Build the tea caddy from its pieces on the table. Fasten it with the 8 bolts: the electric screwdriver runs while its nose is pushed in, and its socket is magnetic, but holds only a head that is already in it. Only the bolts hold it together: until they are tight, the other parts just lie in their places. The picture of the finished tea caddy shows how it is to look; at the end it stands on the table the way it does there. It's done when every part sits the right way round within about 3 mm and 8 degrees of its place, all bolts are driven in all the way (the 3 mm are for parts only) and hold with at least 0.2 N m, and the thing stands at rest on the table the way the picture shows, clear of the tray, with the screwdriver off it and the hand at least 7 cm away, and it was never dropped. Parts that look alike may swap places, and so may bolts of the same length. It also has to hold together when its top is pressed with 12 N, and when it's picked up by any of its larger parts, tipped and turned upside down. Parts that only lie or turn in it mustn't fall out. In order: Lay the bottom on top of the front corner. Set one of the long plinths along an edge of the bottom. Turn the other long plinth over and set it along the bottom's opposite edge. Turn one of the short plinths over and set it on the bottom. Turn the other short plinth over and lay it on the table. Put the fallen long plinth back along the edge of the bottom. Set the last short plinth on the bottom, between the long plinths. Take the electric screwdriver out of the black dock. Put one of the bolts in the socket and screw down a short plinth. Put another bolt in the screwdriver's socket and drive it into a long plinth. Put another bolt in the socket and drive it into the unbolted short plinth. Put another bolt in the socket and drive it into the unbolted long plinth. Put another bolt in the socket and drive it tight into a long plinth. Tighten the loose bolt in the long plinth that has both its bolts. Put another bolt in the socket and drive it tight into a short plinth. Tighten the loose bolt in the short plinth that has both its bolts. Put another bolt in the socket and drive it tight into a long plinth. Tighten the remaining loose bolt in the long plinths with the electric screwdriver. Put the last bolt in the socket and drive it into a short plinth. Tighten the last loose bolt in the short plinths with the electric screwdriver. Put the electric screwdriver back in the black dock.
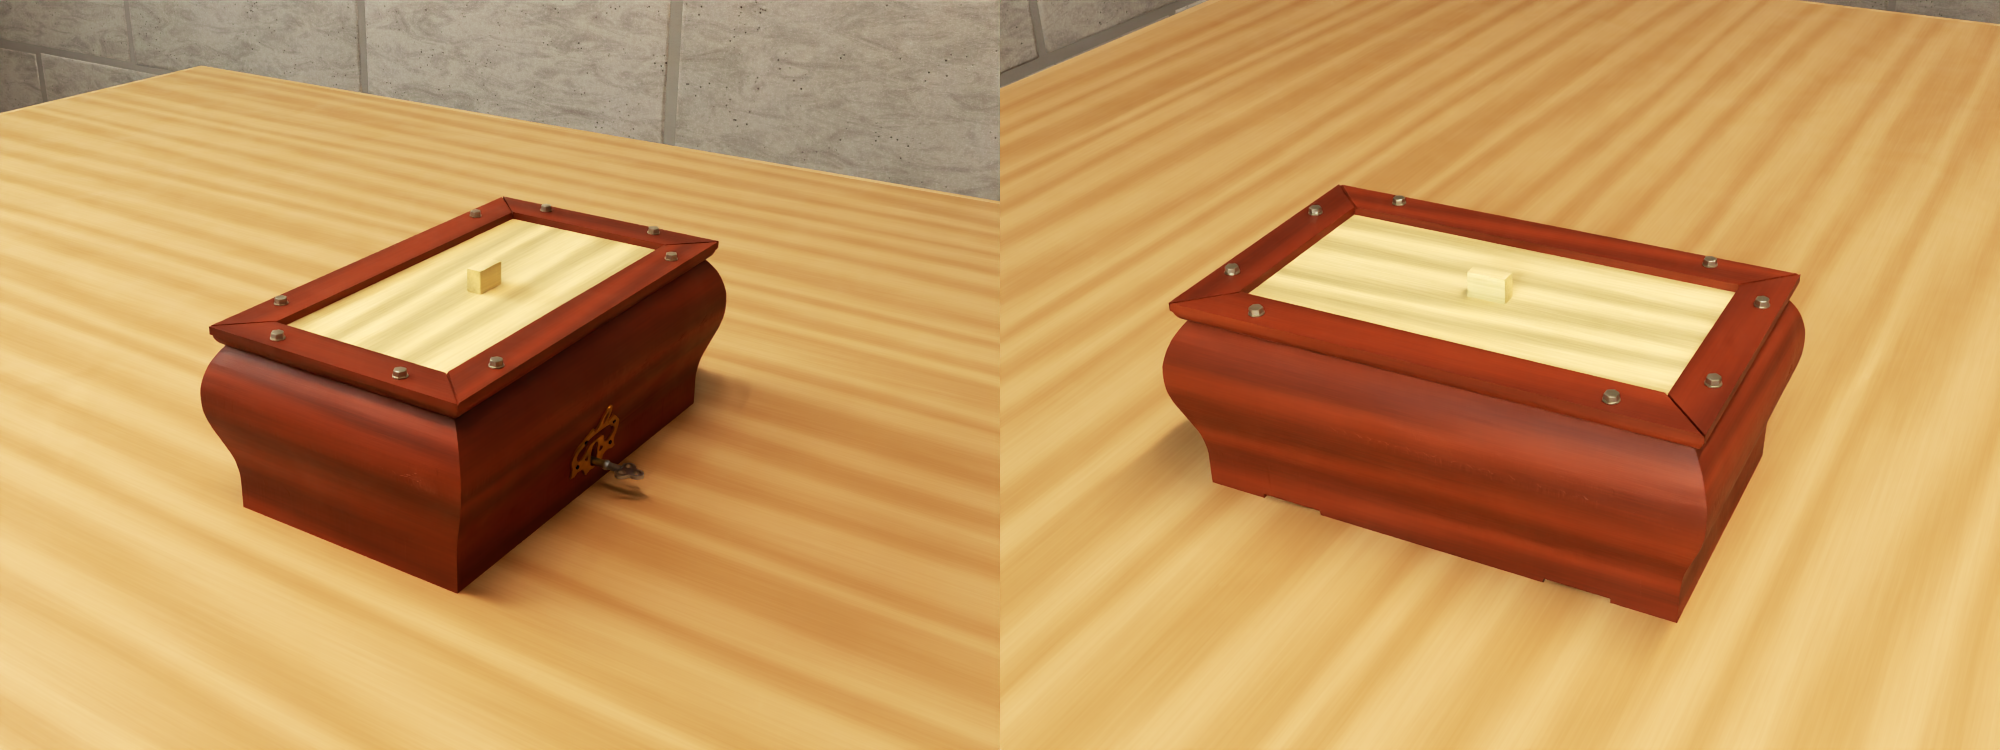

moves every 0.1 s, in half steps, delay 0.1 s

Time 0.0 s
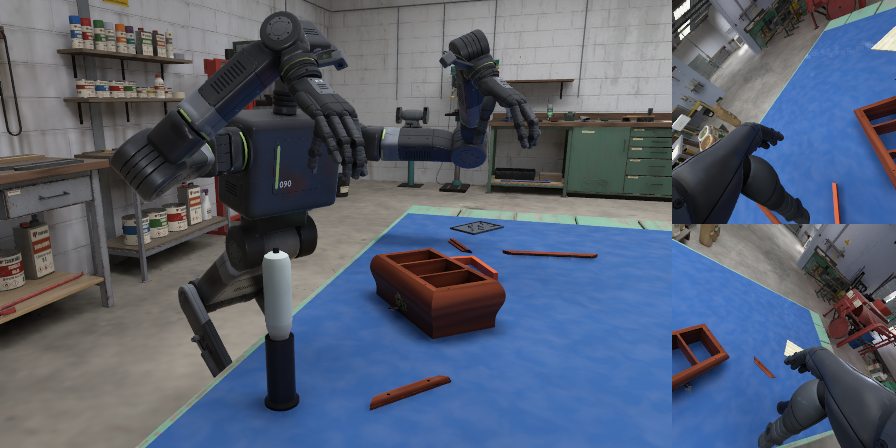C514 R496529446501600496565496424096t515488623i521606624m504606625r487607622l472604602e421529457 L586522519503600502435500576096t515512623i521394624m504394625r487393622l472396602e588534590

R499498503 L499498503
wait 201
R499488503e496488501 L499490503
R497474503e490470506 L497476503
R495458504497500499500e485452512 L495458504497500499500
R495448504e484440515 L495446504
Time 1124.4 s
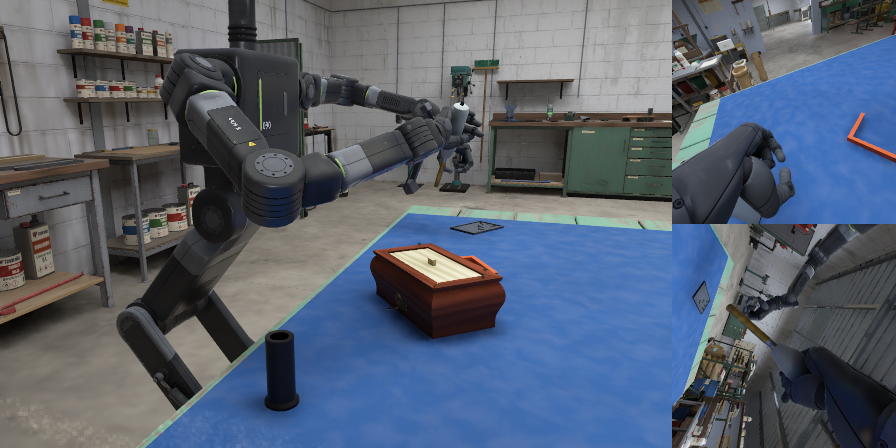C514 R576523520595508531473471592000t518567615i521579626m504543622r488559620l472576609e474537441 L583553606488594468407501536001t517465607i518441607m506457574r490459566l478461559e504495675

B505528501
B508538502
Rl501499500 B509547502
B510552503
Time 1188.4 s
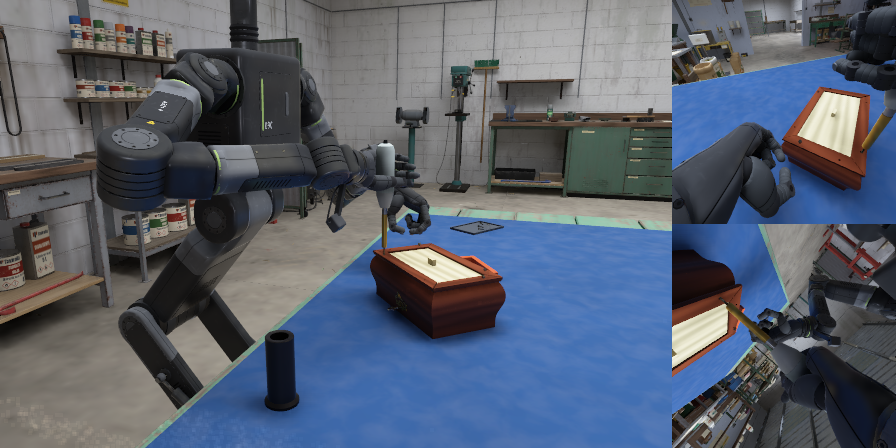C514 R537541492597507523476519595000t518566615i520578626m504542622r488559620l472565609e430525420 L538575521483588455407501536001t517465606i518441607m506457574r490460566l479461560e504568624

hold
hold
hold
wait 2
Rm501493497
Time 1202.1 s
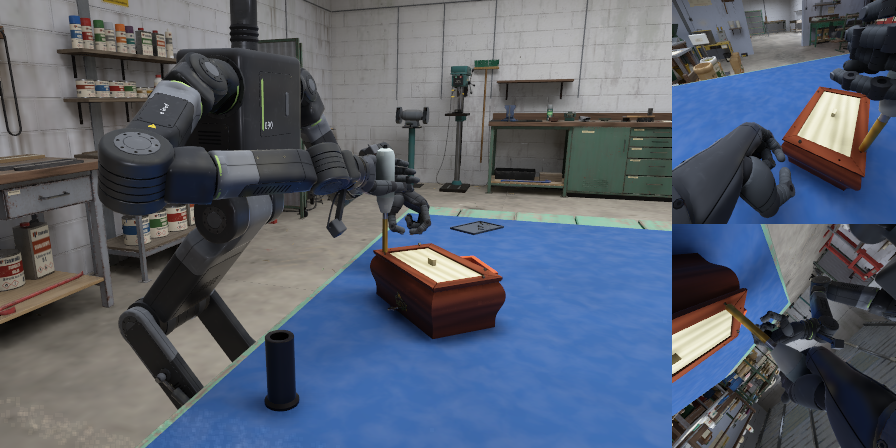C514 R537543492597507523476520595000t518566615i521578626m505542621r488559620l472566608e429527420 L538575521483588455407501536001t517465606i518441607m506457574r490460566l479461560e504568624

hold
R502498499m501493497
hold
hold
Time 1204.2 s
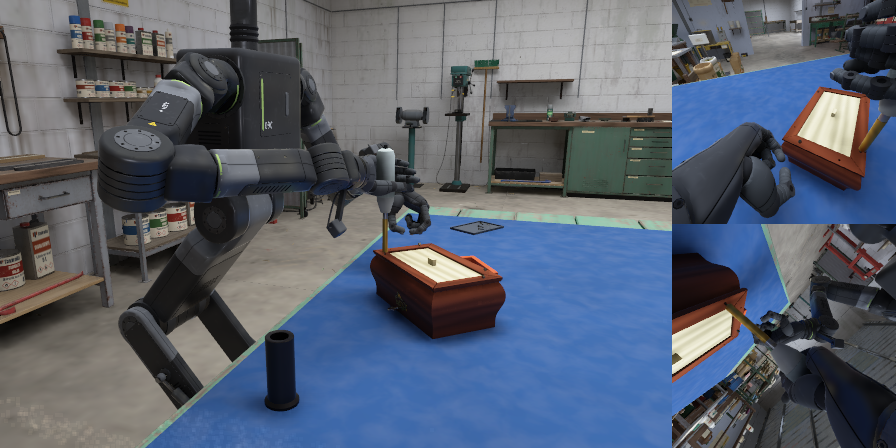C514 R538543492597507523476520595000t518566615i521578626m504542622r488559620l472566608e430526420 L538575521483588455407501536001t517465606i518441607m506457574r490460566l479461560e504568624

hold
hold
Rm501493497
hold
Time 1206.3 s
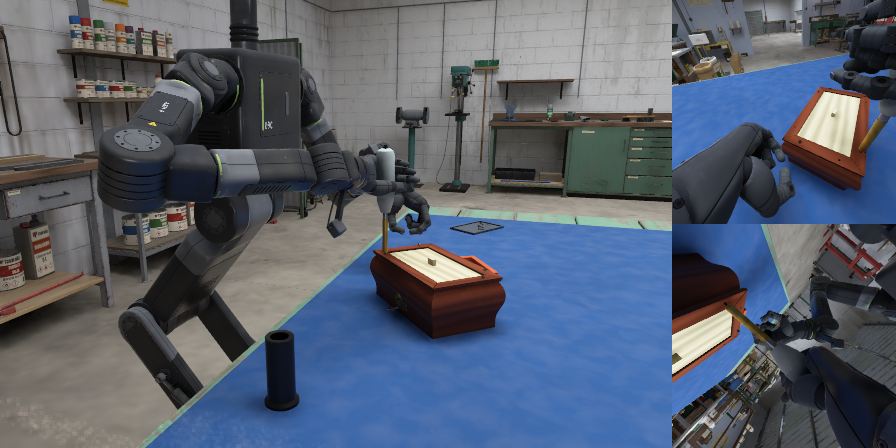C514 R538543492597507523476520595000t518566615i521578626m504542622r488559620l472566608e430526420 L538575521483588455407501536001t517465606i518441607m506457574r490460566l479461560e504568624

hold
hold
Rm501493497
hold
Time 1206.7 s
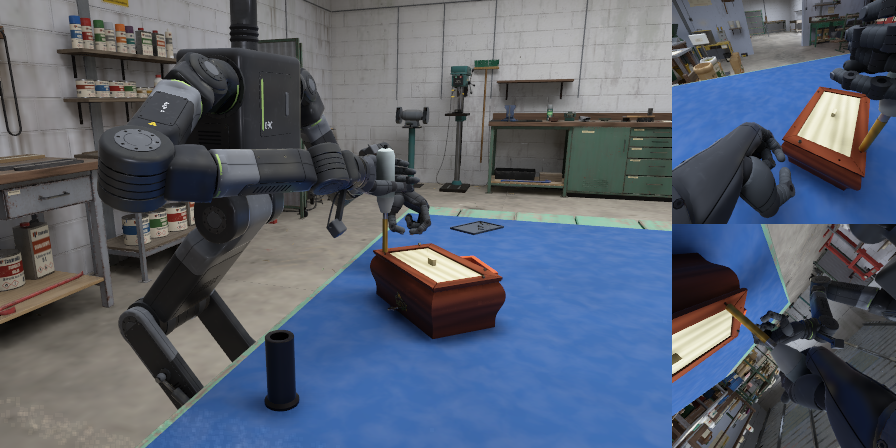C514 R538543492597507523476520595000t518566615i521578626m505542621r488559620l472566608e430526420 L538575521483588455407501536001t517465606i518441607m506457574r490460566l479461560e504568624

hold
Rm501492495
hold
R501500502
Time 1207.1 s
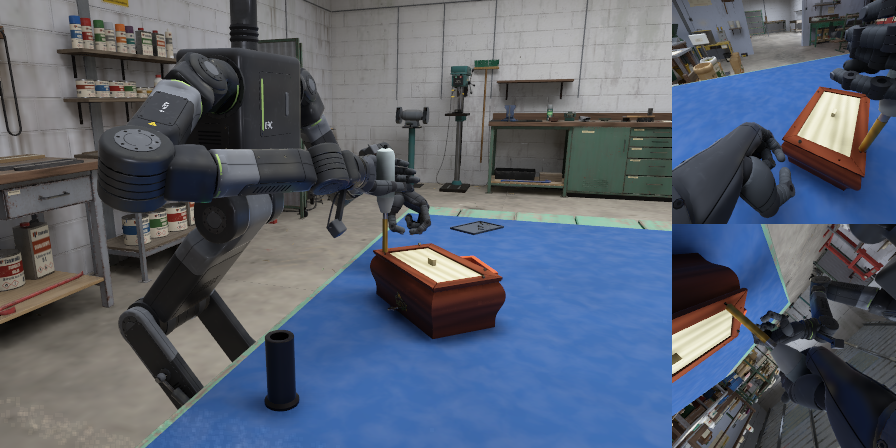C514 R538543492597507523476520595000t518566615i521578626m505542621r488559620l472566608e430526420 L538575521483588455407501536001t517465606i518441607m506457574r490460566l479461560e504568624

Rm501493496
R501502502m501493497
R500504500
R500506500
hold
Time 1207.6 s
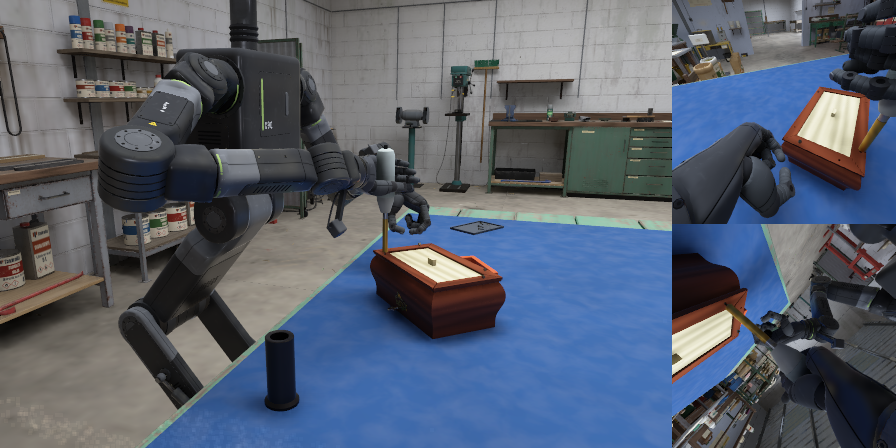C514 R538543492597508523476520595000t518566615i521578626m504542622r488559620l472566608e430526420 L538575521483588455407501536001t517465606i518441607m506457574r490460566l479461560e504568624

R501506502m501492495
hold
Ri499495500
Rm501493497
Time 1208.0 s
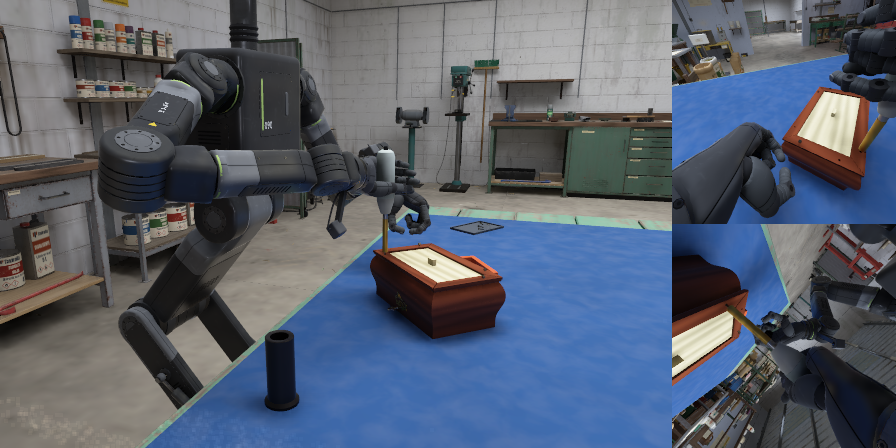C514 R538544492597508523476519595000t518566615i521578626m505542621r488559620l472566608e430526420 L538575521483588455407501536001t517465606i518441607m506457574r490460566l479461560e504568624

Ri500495500
hold
R501504502m501492495
hold
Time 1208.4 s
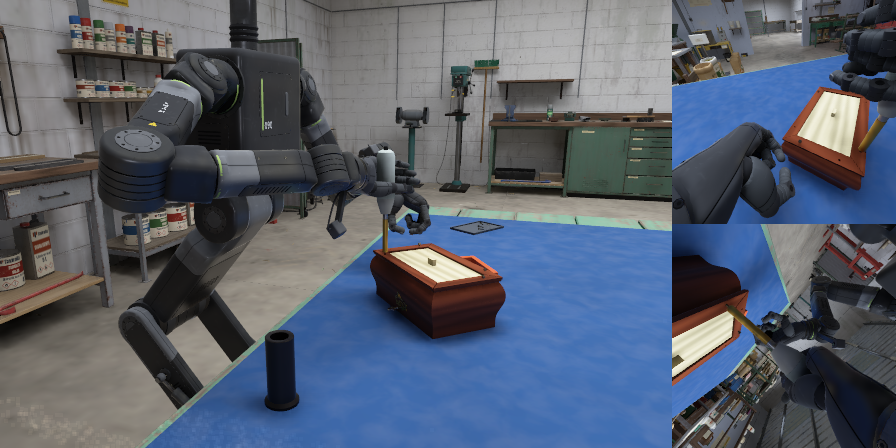C514 R538544491597508523476519595000t518566615i520578626m504543622r488559620l472566608e430526420 L538575521483588455407501536001t517465606i518441607m506457574r490460566l479461560e504568624

hold
Rm501493497
R500504500
hold
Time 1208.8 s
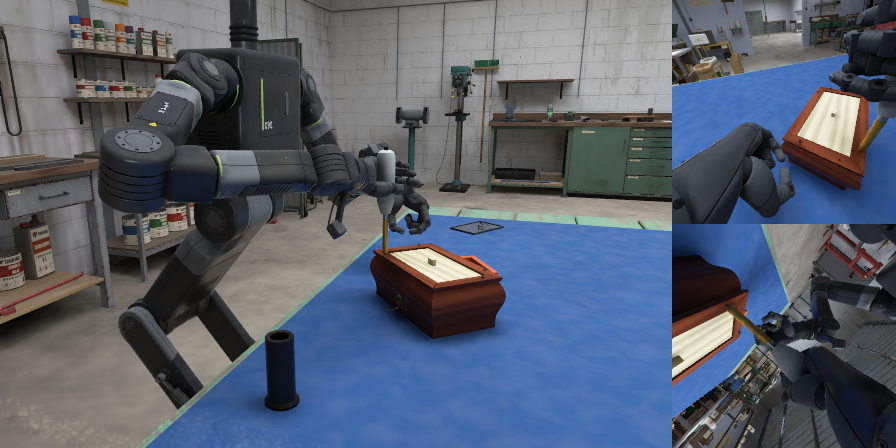C514 R538544492597508523476519595000t518566615i520578626m504542622r488559620l472566608e430526420 L538575521483588455407501536001t517465606i518441607m506457574r490460566l479461560e504568624

hold
R501504502m501492495
R501504504
hold
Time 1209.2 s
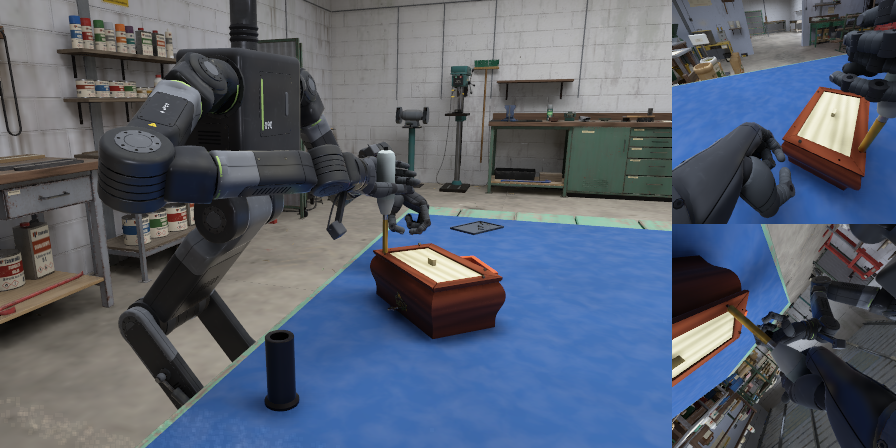C514 R538544491597508523476519595000t518566615i520578626m505542622r488559620l472566608e430526420 L538575521483588455407501536001t517465606i518441607m506457574r490460566l479461560e504568624

Rm501493497
Rt501519487
hold
Rm501492495
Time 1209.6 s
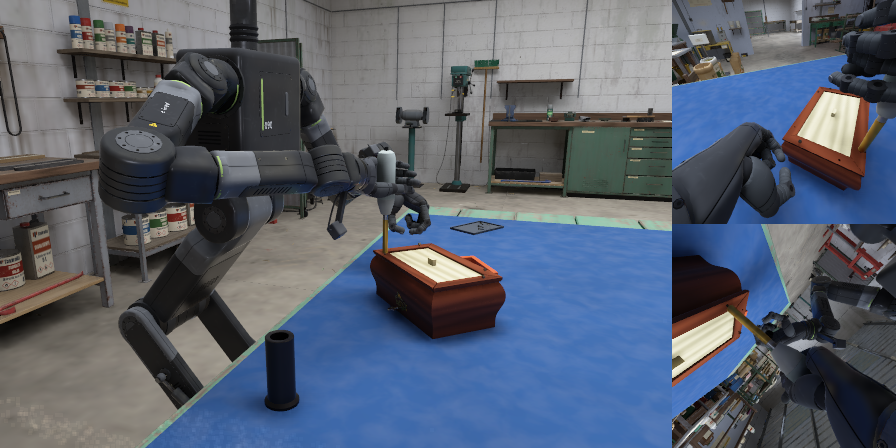C514 R538544492597508523476519595000t518566615i520578626m504543622r488559620l472566608e430526420 L538575521483588455407501536001t517465606i518441607m506457574r490460566l479461560e504568624

hold
Rl499500500
Rm501493497
hold
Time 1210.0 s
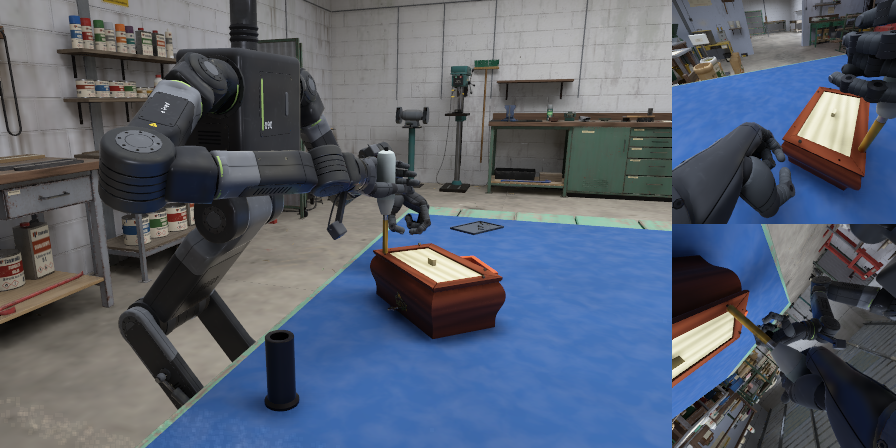C514 R538544492597508523476519595000t518567615i520578626m505542621r488559620l471566608e430526420 L538575521483588455407501536001t517465606i518441607m506457574r490460566l479461560e504568624

Rl501500500
Rm501492496
hold
hold
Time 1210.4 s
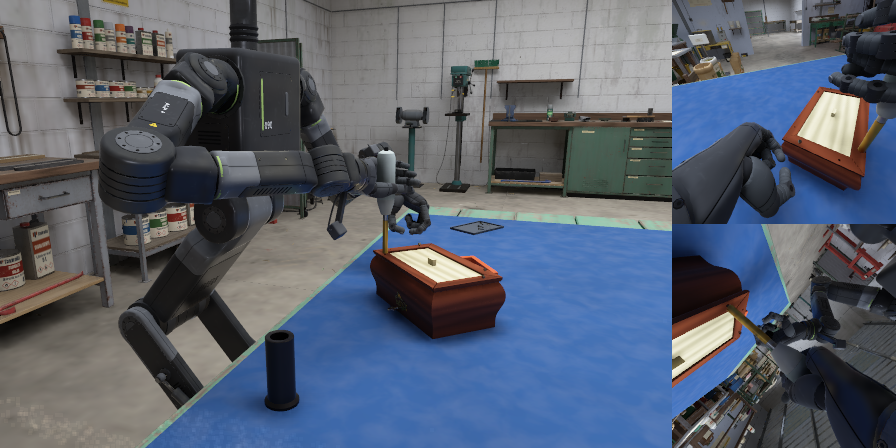C514 R538544492597508523476519595000t517567615i520578626m504543622r488559620l471566608e430526420 L538575521483588455407501536001t517465606i518441607m506457574r490460566l479461560e504568624

hold
hold
hold
hold
Rt501518488
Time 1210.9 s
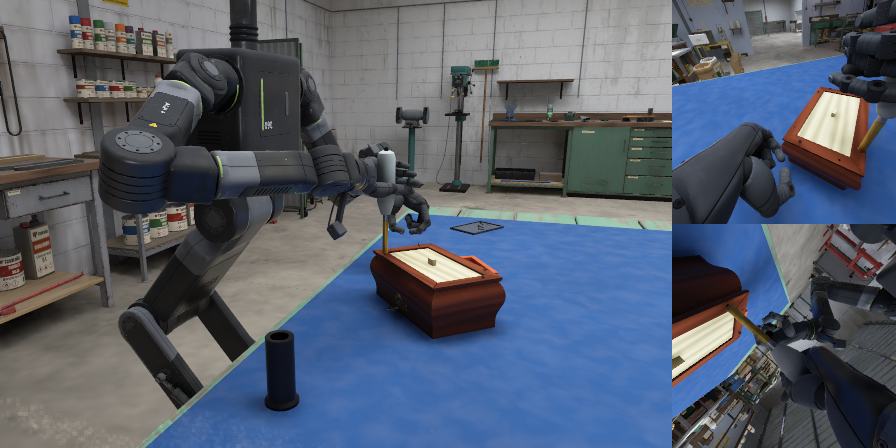C514 R538544492597508523476519595000t518567615i520578626m505543622r488559620l472566608e430526420 L538575521483588455407501536001t517465606i518441607m506457574r490460566l479461560e504568624

hold
hold
hold
hold
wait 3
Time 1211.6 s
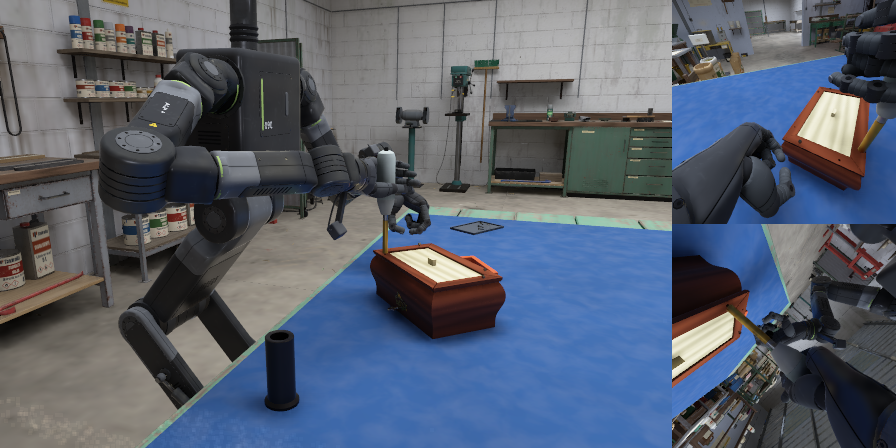C514 R538544492597508523476519595000t517566615i520578626m504542622r488559620l472566608e430526420 L538575521483588455407501536001t517465606i518441607m506457574r490460566l479461560e504568624

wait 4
Rm501491495
hold
hold
hold
Rt502519488
hold
hold
Rt502521486
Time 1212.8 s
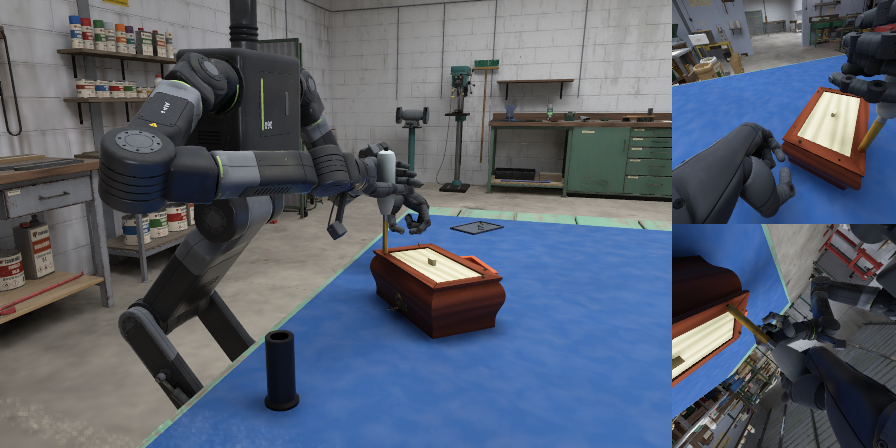C514 R538544492597508523476519595000t517564617i520578626m504542622r488559620l472566608e430526420 L538575521483588455407501536001t517465606i518441607m506457574r490460566l479461560e504568624

hold
hold
hold
hold
hold
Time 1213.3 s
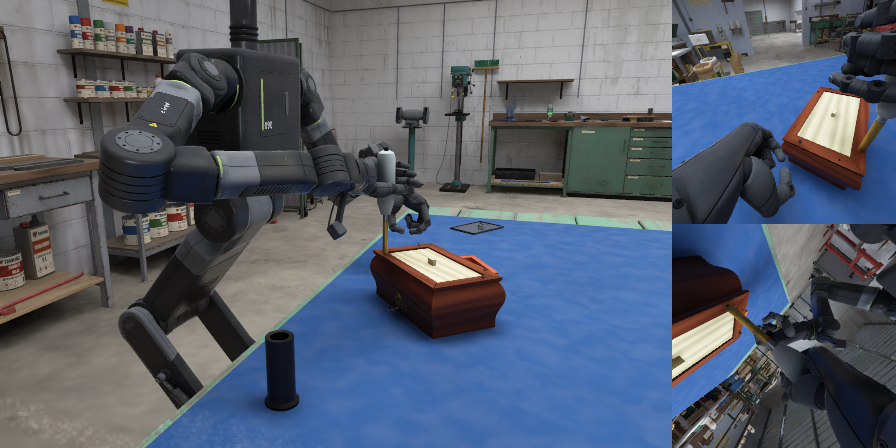C514 R538544492597508523476519595000t517565616i520578626m504542622r488559620l472566608e430526420 L538575521483588455407501536001t517465606i518441607m506457574r490460566l479461560e504568624

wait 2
R498500501
R498496501
R498492501
R499490503
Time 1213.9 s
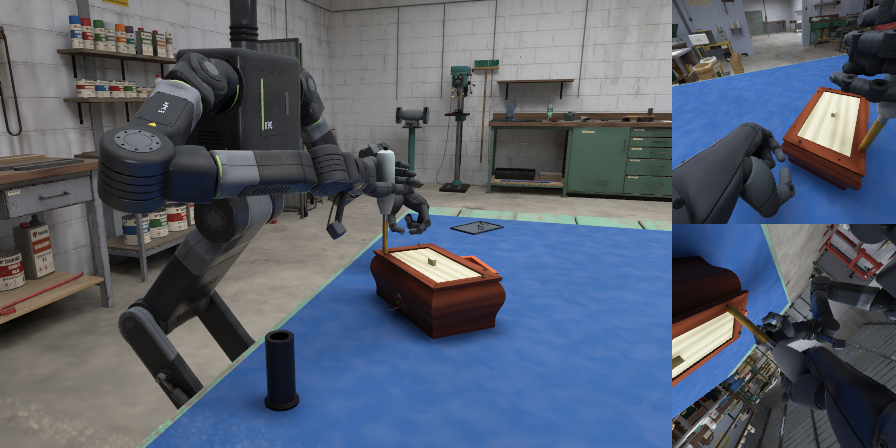C514 R538544491597508523476519595000t517565616i520578626m504542622r488559620l472566608e430526420 L538575521483588455407501536001t517465606i518441607m506457574r490460566l479461560e504568624

R499482503
R499476503
R500476500
R500478500
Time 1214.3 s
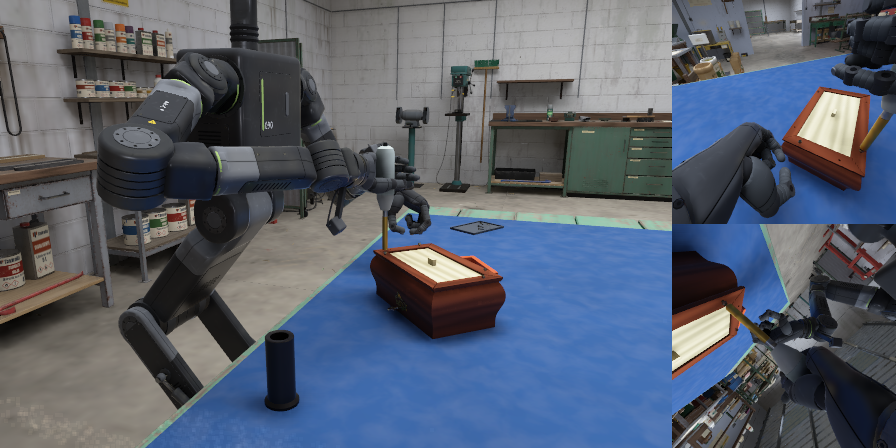C514 R537541492597507523476520595000t517565616i520578626m504542622r488559620l472566608e430524419 L538575521483588455407501536001t517465606i518441607m506457574r490460566l479461560e504568624

R502484499
R502490499
R500494500
Rt503520486
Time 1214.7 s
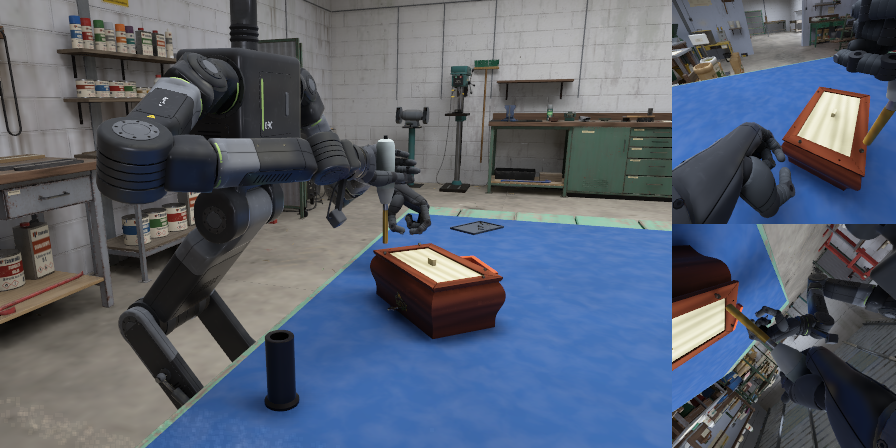C514 R538538491597507523476519595000t517565616i520578626m504542622r488559620l472566608e430523419 L538575521483588455407501536001t517465606i518441607m506457574r490460566l479461560e504568624

hold
hold
Rt501518488
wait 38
Rt501518488
hold
hold
hold
hold
hold
hold
hold
hold
hold
hold
Rl501500500
hold
Rt500518488
hold
hold
hold
hold
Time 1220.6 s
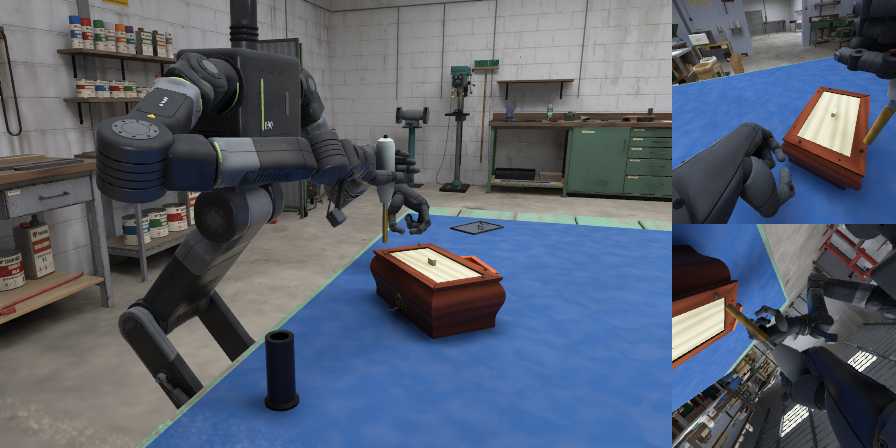C514 R538538491597507523476520595000t518566615i520578626m504542622r488559620l472566608e430522419 L538575521483588455407501536001t517465606i518441607m506457574r490460566l479461560e504568624

hold
Rt501519488l499500500
hold
hold
Rt502521486
hold
hold
hold
hold
hold
hold
hold
hold
Rl501500500
hold
hold
hold
hold
hold
hold
hold
hold
hold
Rt503520486
hold
Rl499500500
Rt502518488
hold
Rt501518488l501500500
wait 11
L504498509491500504500
L510496522481500507500
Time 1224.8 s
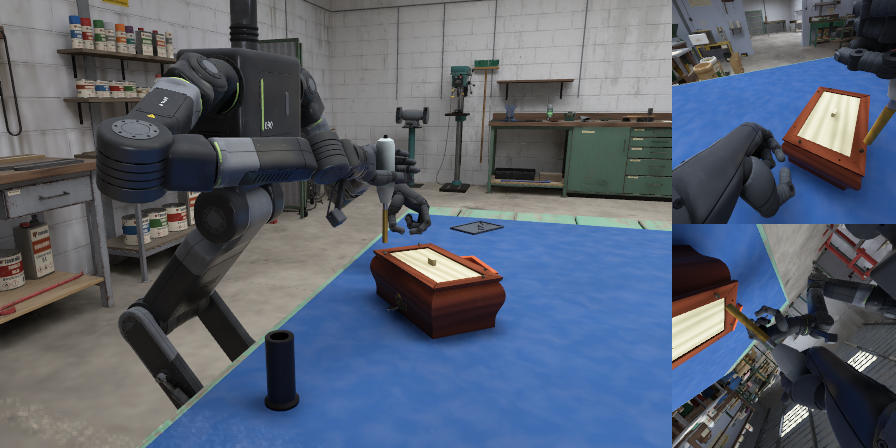C514 R538538491597507523476519595000t518566615i520578626m504542622r488559620l472566608e430522419 L538575521483587453407501536001t517465606i518441607m506457574r490460566l479461560e504567625

R501490504 L520490542476500509500
R502478506 L528484556476500509500
R508466510503500501500 L537478574478500509500
R518460514506500504500 L546474585479500508500
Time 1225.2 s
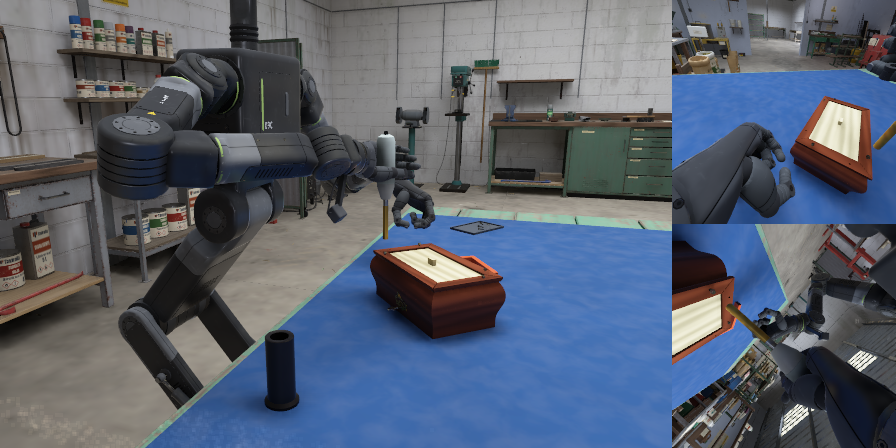C514 R538535492597507523476519595000t518566615i520578626m504542622r488559620l472566608e432520418 L543572531478577440407501536001t517465606i518441607m506457574r490460566l479461560e501562640

R536458527513498506500 L551470594483500506500
R555462537517498506500 L554468595487500505500
R565472546521498509500 L554470595491500504500
R570478548523498508500 L556470596
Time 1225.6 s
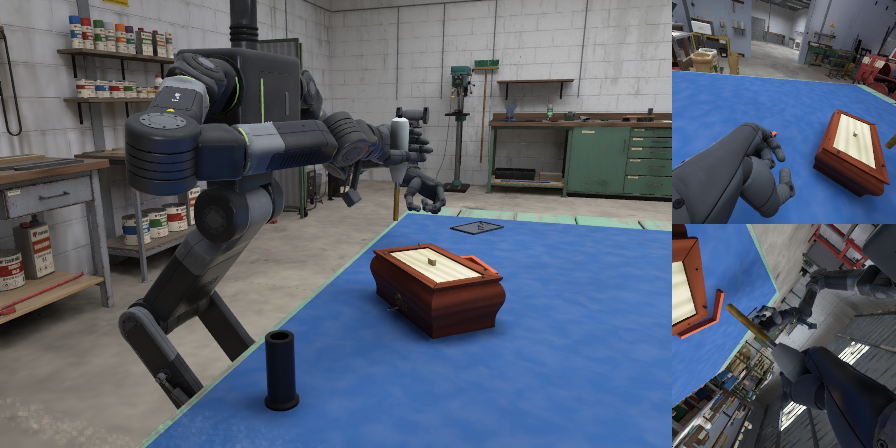C514 R548528499597508525475507596000t518566615i520578626m504542622r488559620l472566608e445521419 L554565551475570433407501536001t517465606i518441607m506457574r490460566l479461560e502544659

R572484549524498508500 L554472595
R575484550525498510500 L552472596502500499500
R574484553525498510500 L550474592506500498500
R572482554524498508500 L550476592509500496500
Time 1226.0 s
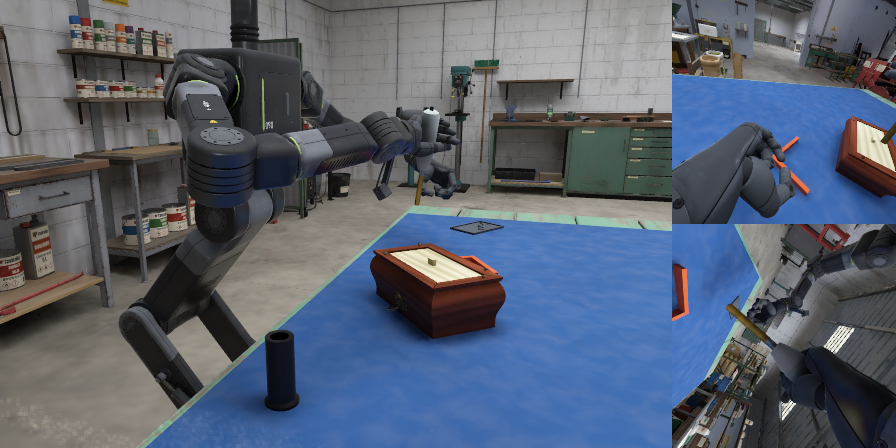C514 R564525510596509528473489596000t518566615i520578626m504542622r488559620l472566608e462527427 L565560570476571434407502536001t517465606i518441607m506457574r490460566l479461560e503525670

R565486552524498508500 L551476588514500497500
R558486546522498507500 L550476586519500495500
R543488533515498505500 L549476584522500491500
R526490518510498503500 L547478583524500491500
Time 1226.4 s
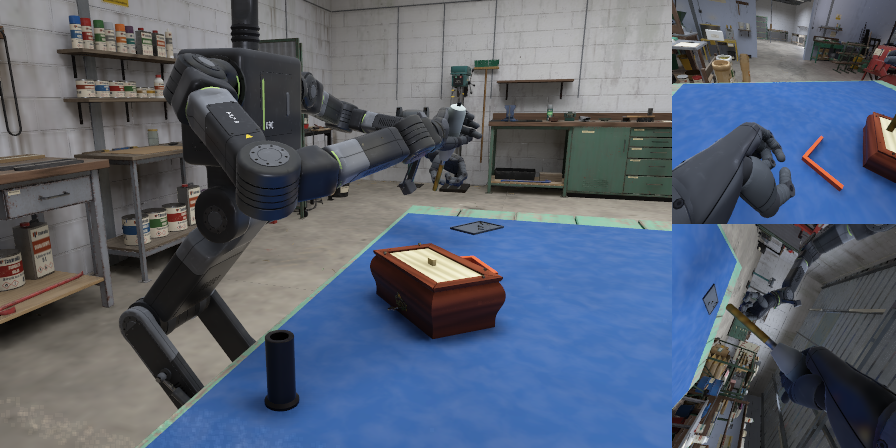C514 R576523520595509531472474593000t518566615i521578626m504542622r488559620l472566608e475534438 L576556589479579443407501536001t517465606i518441607m506457574r490460566l479461560e503513674

R509494507505500502500 L541482574526502490500
R501498502 L534484566530502489500
L525486548530500489500
L516488530530500489500
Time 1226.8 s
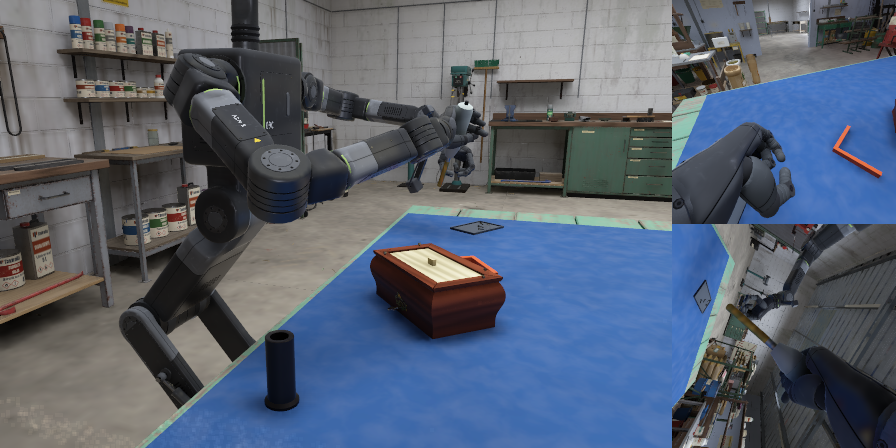C514 R578523521595509531473472592000t518566615i521578626m504542622r488559620l472566608e476535440 L584553602485590459407501537001t517465606i518441607m506457574r490460566l479461560e504505675

L507492512521500492500
L501496504
hold
hold
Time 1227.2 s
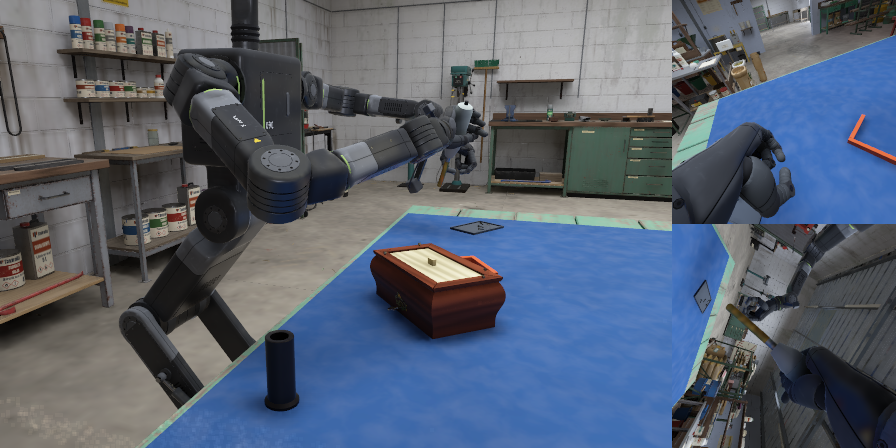C514 R578523521595509531473472592000t518566615i521578626m504542622r488559620l472566608e476535440 L585553604488594468407501537001t517465606i518441607m506457574r490460566l479461560e505504675

hold
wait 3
B501504500
B502513500
B504526501
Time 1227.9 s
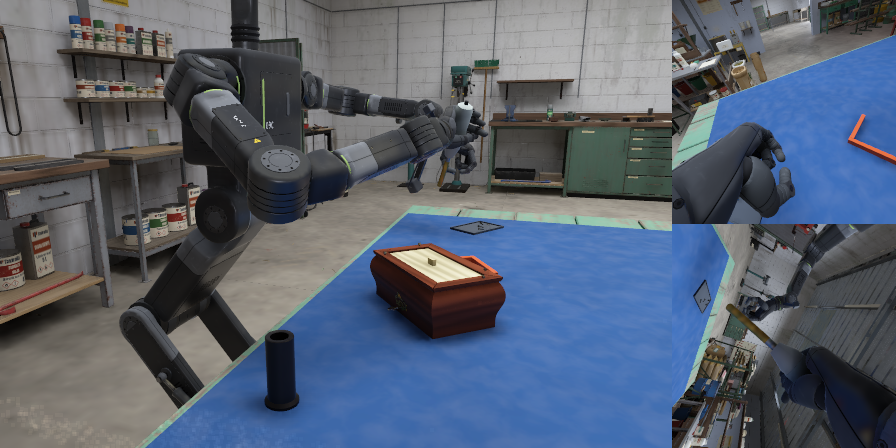C514 R578523522595509531473472592000t518566615i521578626m504542622r488559620l472566608e477535442 L585553605488594468407501537001t517465606i518441607m506457574r490460566l479461560e506504677

B506537501
B508546501
B509551501
B509554502
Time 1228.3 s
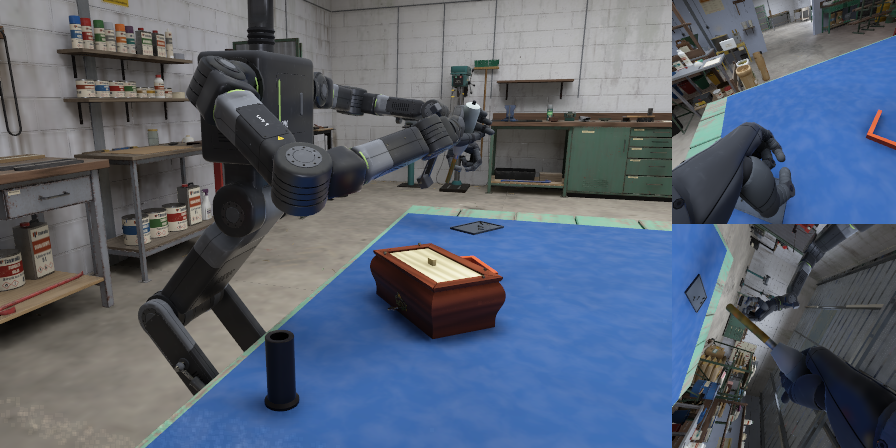C514 R589523540595509531472472592000t518566615i521578626m504542622r488559620l472566608e487535458 L595553623488594467407501536001t517465606i518441607m506457574r490460566l479461560e515504693

B509553502
B508549501
B507542501
B505532501
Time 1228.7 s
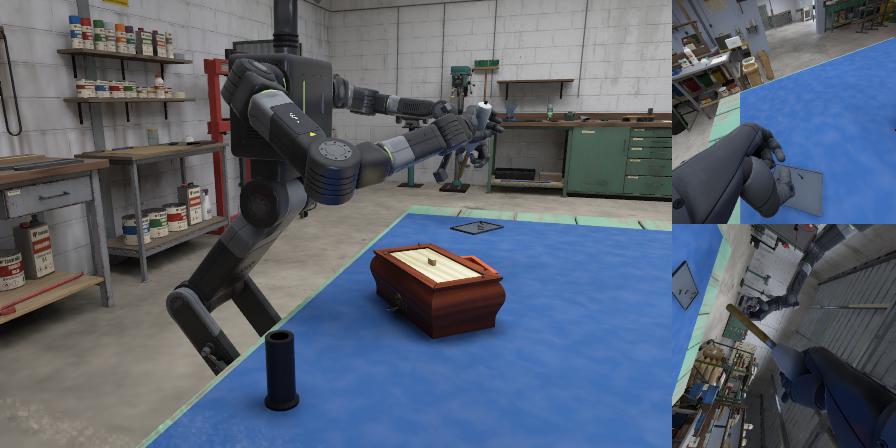C514 R600523559594509532472472592000t518566615i521578626m504542622r488559620l472566608e498535477 L606554643488594467407501536001t517465606i518441607m506457574r490460566l479461560e526504712

B504522501
hold
hold
hold
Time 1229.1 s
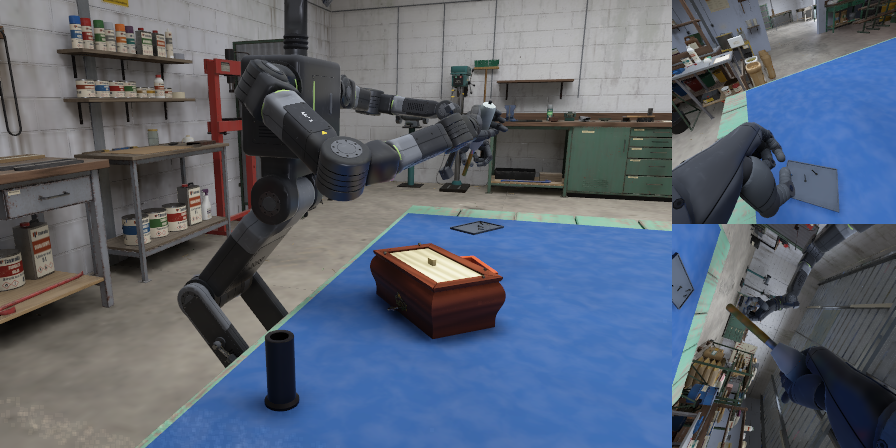C514 R603523564594509532472472592000t518566615i521578626m504542622r488559620l472566608e501535481 L609553647488594467407501536001t517465606i518441607m506457574r490460566l479461560e528504717

hold
hold
hold
hold
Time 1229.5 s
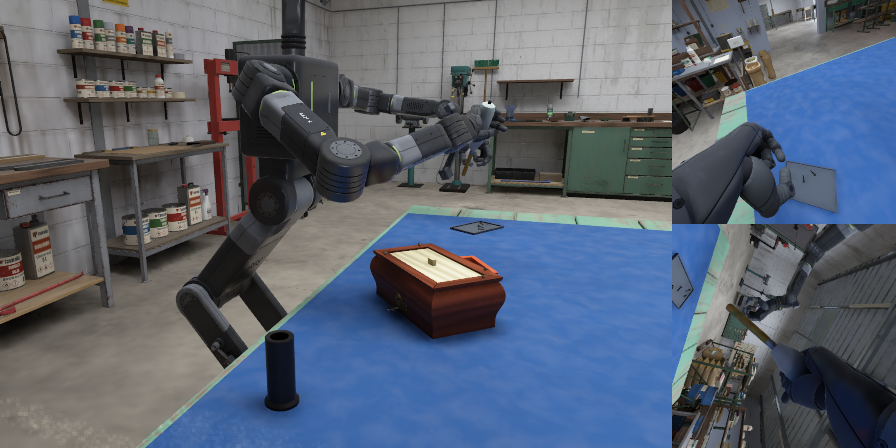C514 R603523564594509532472472592000t518566615i521578626m504542622r488559620l472566608e502535482 L609553647488594467407501536001t517465606i518441607m506457574r490460566l479461560e528504717

hold
hold
hold
hold
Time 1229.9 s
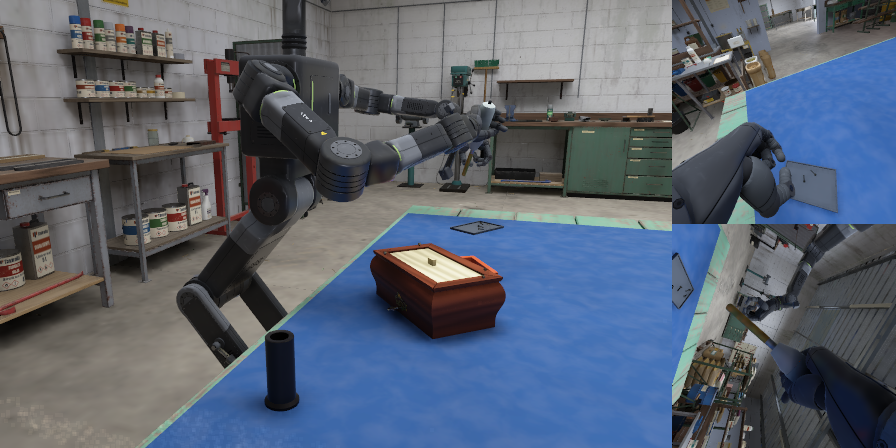C514 R602523563594509532472472592000t518566615i521578626m504542622r488559620l472566608e501535481 L609553647488594467407501536001t517465606i518441607m506457574r490460566l479461560e528504717

Rl499500500
hold
hold
Rt500519487l501499500
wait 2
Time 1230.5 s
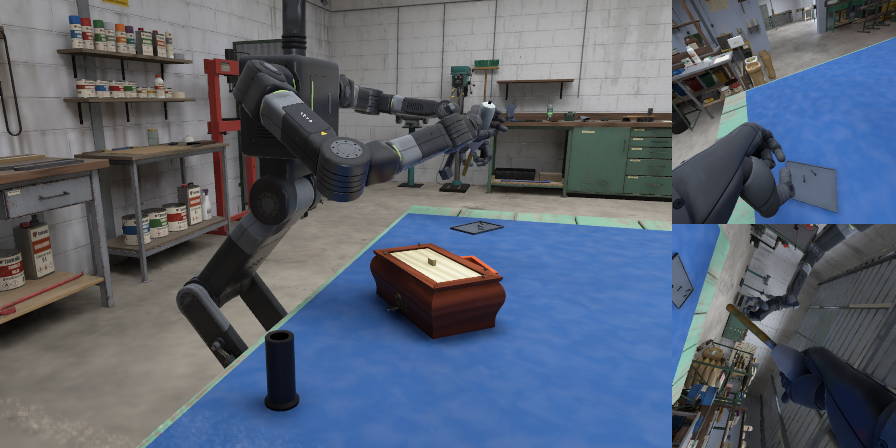C514 R603523563594509532472472592000t517566615i521578626m504542622r488559620l472566608e501535481 L609553647488594467407501536001t517465606i518441607m506457574r490460566l479461560e528504717

Rt501518488 Lt500501500i500498500
R496494495 L499502498502494499500
R494488490 L499510496502488499500
R489488476 L496526495504474500500t500501500
R483492461 L495544493507462502500
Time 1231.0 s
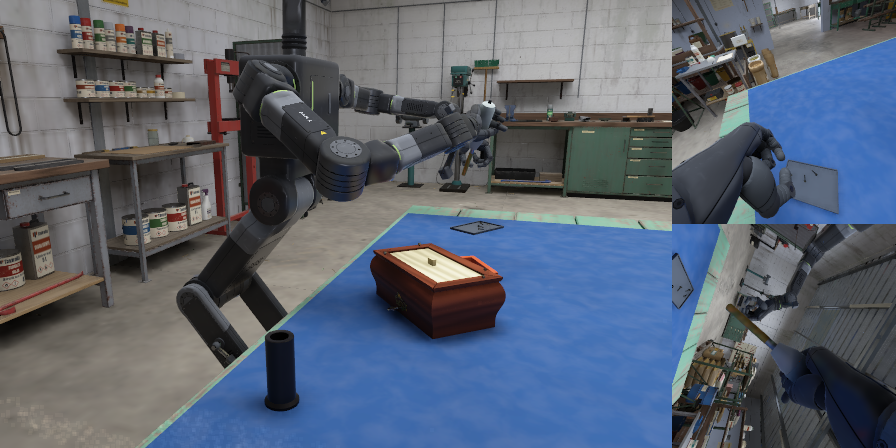C514 R602522562594509532472472592000t517566615i521578626m504542622r488559620l472566608e500534480 L609555647490594468405500530003t517466606i518439607m506457574r490460566l479461560e528503717

R481500451 L494564490507450502500
R482504447 L492578486507444502500
R484506453 L494590485509438501500
R486502465 L498602484509436501500
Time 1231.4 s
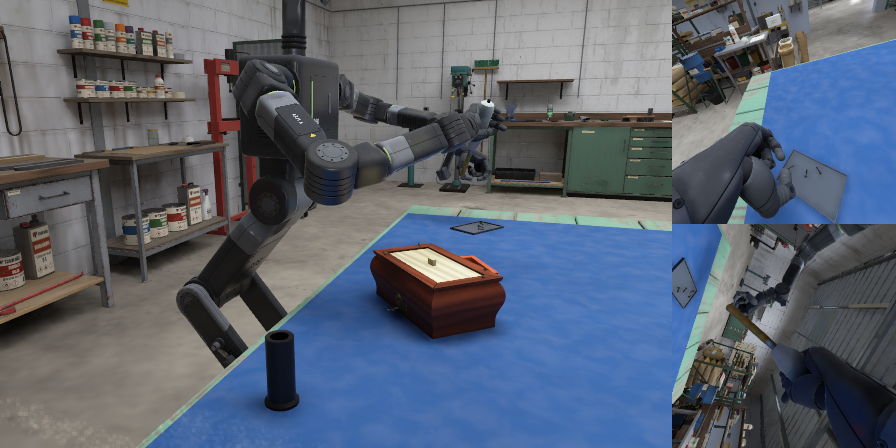C514 R599523553594509532472472592000t517566615i521578626m504542622r488559620l472566608e493537477 L609569645499596471400498495004t517467606i518439607m506457574r490460566l479461560e527521714

R490500480500500500500 L500602483510442503500
R495498491 L499590487508452503500
L500570494507464502500
L497548497505476502500
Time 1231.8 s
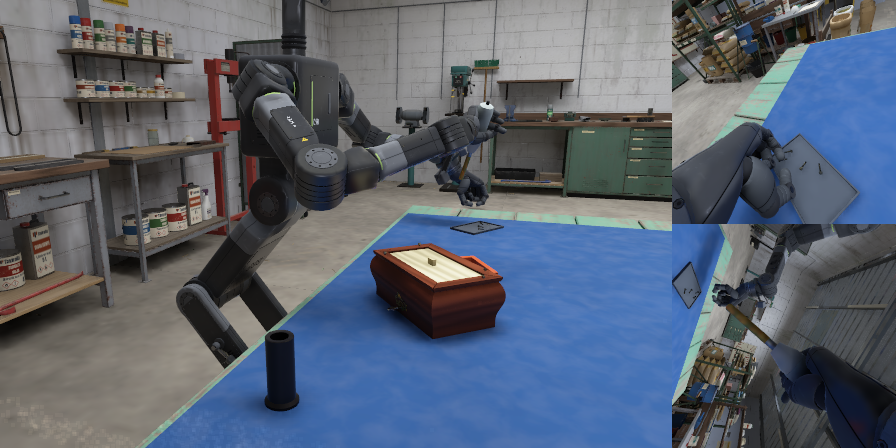C514 R597523549594508532471472592000t517566615i521578626m504542622r488559620l472566608e491538476 L610589642508597477409497458004t517467606i518439607m506457574r490460566l479461560e527544701

L497524497503488501500
L497508499
Rt502519487
hold
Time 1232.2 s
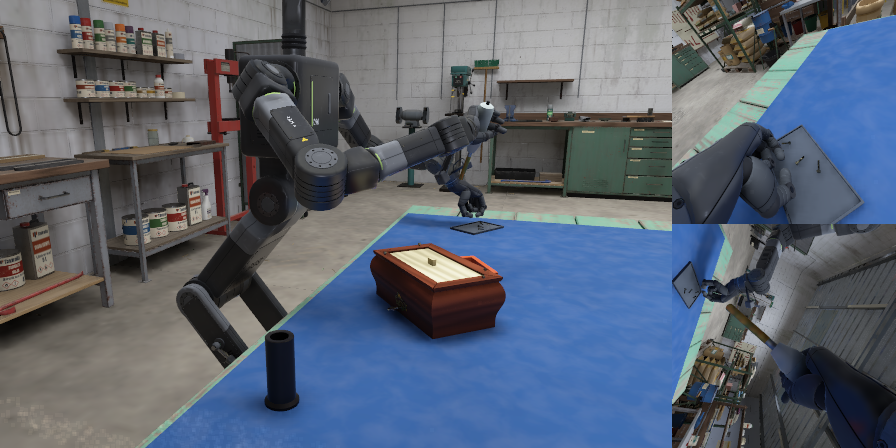C514 R597523549594508532472472592000t518567615i521578626m504542622r488559620l472566608e491538476 L610594642509597479413497451004t517467606i518439607m506457574r490460566l479461560e526547699

hold
Rt502518488
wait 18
Rt501518488
hold
hold
hold
hold
hold
hold
Lt500502500i499498500
L503496503501510497500
L512492508501524497500
L518488514501542497500
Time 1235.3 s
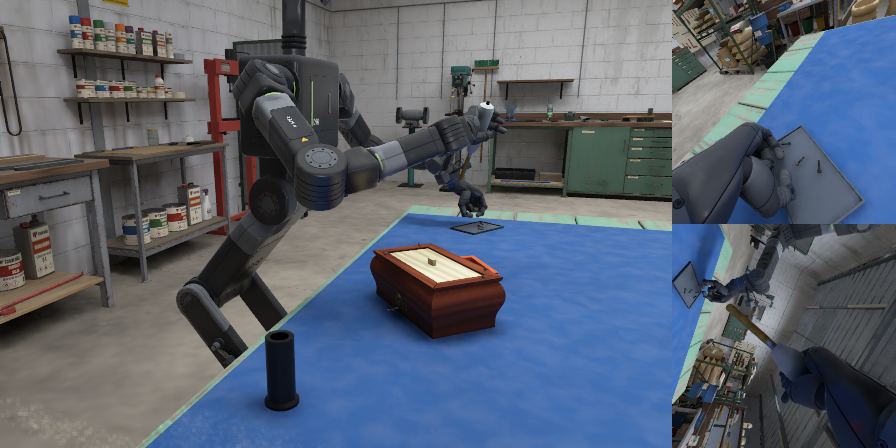C514 R597523549594508532472472592000t518566615i521578626m504542622r488559620l472566608e491538476 L611594643508597479409498458006t517468606i518437608m506457574r490460566l479461560e527545701

L524484517501556497500
L527488515499564498500
L530490516500566500500
L530496516498562501500
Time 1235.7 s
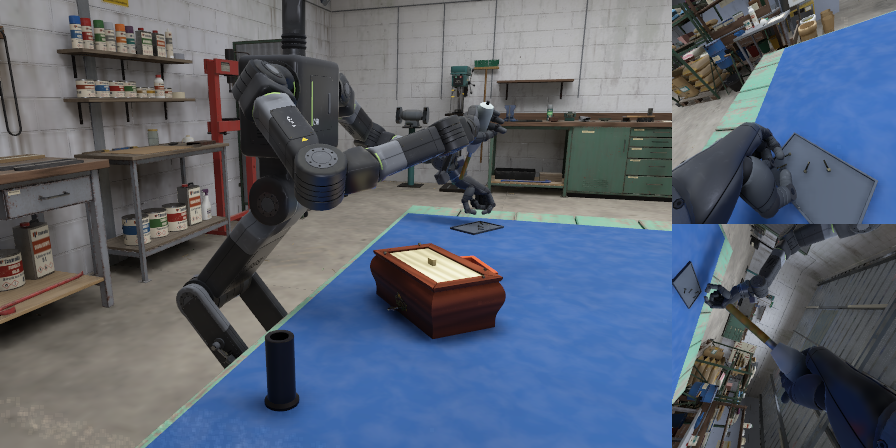C514 R597523549594508532472472592000t518566615i521578626m504542622r488559620l472566608e491538476 L615592646499598478400499499007t517468606i518437608m506457574r490460566l479461560e530533707

L530498516498560501500e534464500
L527502515500556500500
L527504515500556500500
L523508510500552500500
